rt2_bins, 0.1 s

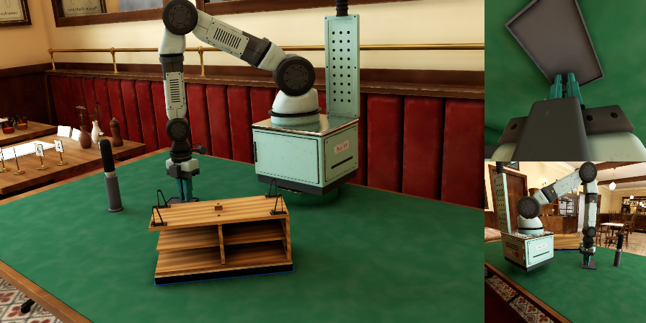R 257 -285 24, 0 0 -100, 18 -98 0, 11. Camera 1178 846 573, -69 -66 -30, -67 74 -8

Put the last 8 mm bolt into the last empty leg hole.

0 128 128 125 128 128 128 231
